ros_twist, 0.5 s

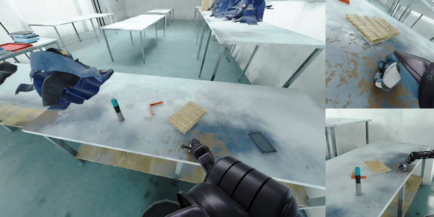R 305 -387 -2, 20 11 -97, 50 -87 0, 6, tips 14 26 90, 15 53 91, 5 36 62, -9 34 55, -18 33 50. Base. Head -34 44. Camera 117 -48 694, 59 -40 -70, -56 -83 0

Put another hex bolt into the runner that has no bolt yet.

twist: {linear: {x: 0.000, y: 0.000, z: -0.002}, angular: {x: 0.00, y: 0.00, z: 0.00}}
gripper: {position: 0.000}
thumb: {thumb_x: 0.000, thumb_y: 0.010, thumb_z: 0.000}
index: {index_x: 0.002, index_y: -0.017, index_z: 0.000}
middle: {middle_x: 0.000, middle_y: 0.000, middle_z: 0.000}
ring: {ring_x: 0.000, ring_y: 0.000, ring_z: 0.000}
little: {little_x: 0.000, little_y: 0.000, little_z: 0.000}
cmd_vel: {linear: {x: 0.000, y: 0.000}, angular: {z: 0.000}}
head: {pan: 0.00, tilt: 0.00}
